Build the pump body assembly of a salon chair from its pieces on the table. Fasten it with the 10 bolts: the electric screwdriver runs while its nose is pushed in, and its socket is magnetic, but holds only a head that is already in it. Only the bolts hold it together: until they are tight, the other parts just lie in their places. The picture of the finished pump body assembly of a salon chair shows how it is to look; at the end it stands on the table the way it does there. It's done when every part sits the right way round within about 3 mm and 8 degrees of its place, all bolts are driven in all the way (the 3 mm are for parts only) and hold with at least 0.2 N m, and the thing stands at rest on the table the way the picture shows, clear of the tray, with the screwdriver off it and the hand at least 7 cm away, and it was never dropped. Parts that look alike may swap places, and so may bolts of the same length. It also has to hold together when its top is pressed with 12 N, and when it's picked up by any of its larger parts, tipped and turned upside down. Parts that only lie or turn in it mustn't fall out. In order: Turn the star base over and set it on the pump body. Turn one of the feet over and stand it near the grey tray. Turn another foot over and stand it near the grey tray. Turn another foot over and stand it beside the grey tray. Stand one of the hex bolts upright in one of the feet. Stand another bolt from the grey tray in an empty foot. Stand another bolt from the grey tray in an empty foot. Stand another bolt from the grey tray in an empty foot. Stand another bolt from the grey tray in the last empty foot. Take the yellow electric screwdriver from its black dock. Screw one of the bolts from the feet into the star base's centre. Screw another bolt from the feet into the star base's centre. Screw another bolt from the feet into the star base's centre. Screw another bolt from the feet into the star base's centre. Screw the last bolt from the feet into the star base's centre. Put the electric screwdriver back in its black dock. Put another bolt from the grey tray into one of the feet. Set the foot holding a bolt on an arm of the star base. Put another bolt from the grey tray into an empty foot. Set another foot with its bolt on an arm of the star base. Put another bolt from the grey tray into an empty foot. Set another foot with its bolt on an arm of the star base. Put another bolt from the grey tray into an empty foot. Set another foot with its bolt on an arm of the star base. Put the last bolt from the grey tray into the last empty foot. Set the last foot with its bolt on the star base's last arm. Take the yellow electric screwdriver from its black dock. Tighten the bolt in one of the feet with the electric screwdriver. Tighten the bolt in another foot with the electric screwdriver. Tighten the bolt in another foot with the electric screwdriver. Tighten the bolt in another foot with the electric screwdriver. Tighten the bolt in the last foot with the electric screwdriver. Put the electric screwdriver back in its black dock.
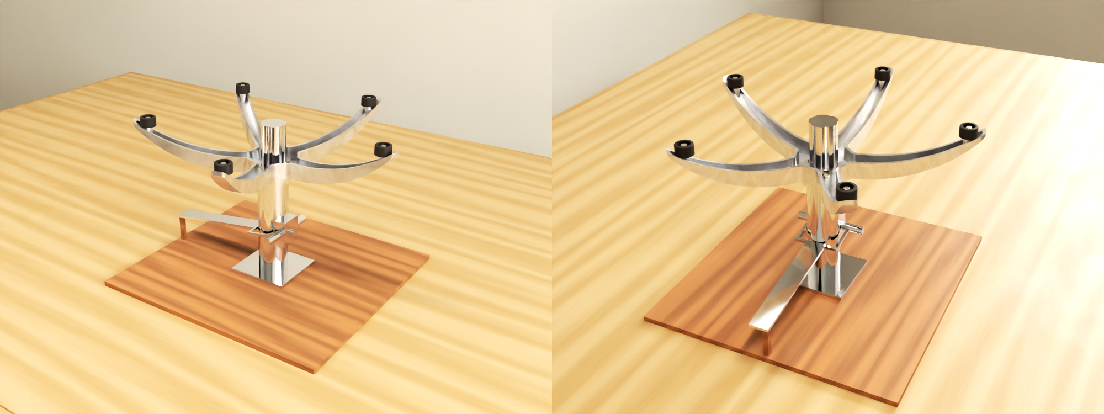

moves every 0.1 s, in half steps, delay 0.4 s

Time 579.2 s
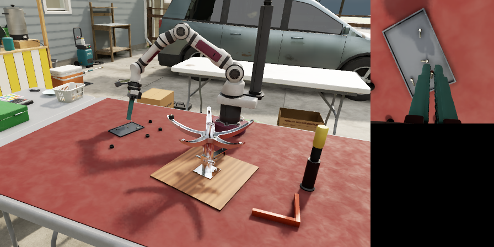C524 R433631553485595473466520592006

R515494514481476526500
R515494514479478528500
R516494517479478526500
R516492518481476526500
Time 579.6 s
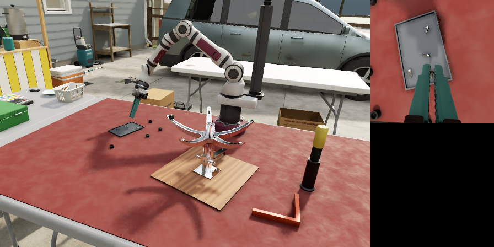C524 R437630556473586457448525582006

R516494517481476526500
R516494517481478528500
R516494517481478528500
R516494518481478526500
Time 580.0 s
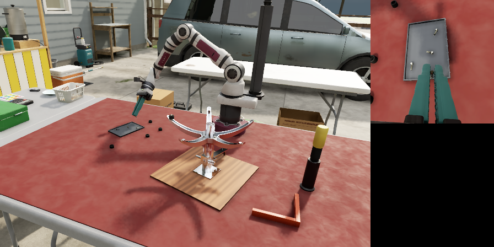C524 R440628560466573441432524569006

R516494518479478526500
R516496518479478526500
R517498521482478524500
R518504519484482521500
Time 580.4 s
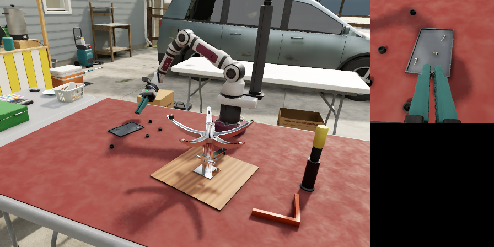C524 R444627564464555425416516552006

R515514516488488515500
R510524511494494509500
R505528505497498503500
R500522502
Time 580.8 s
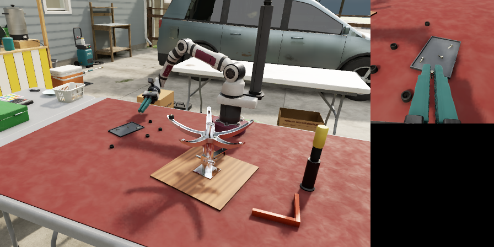C524 R447626568469538413407507536006

R500512500
R500504500502500500500
hold
hold
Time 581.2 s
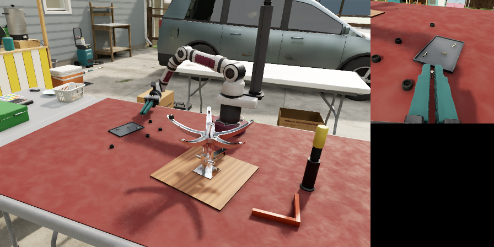C524 R449630570470532410405503532006

hold
hold
hold
hold
hold
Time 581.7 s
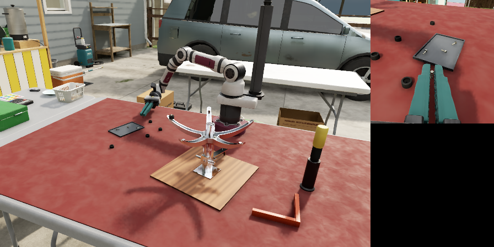C524 R449632570470532410405502532006

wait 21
R504500499
R513500497
R526500494
R537502491
R539502491
R535502492
R524504494
R513508497
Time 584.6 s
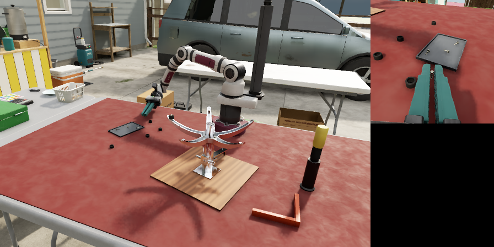C524 R450632570470532410405502533006

R504508499
R500508500
R500506500
R500504498
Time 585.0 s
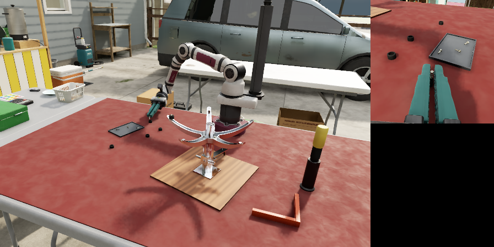C524 R458632568470532410406502533006

R500504498
R500504498
R500504498
hold
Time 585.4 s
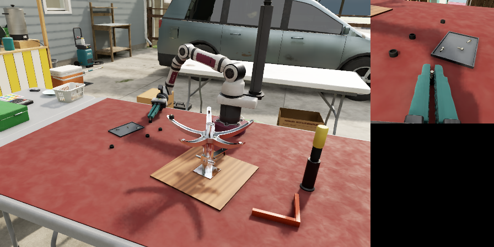C524 R459634568470532410405502532006

R500502498
R500504498
hold
hold
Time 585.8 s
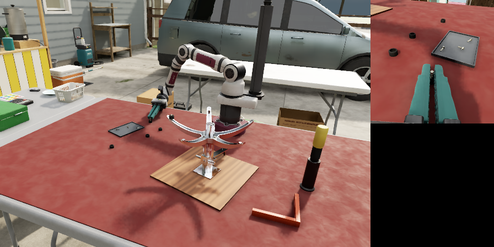C524 R459635568470532410405502532006

hold
hold
hold
hold
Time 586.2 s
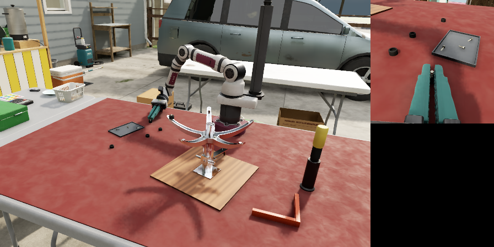C524 R459635567470532410405502532006

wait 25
R500502500
R500504500500500500515
R500504500500500500507
hold
hold
hold
hold
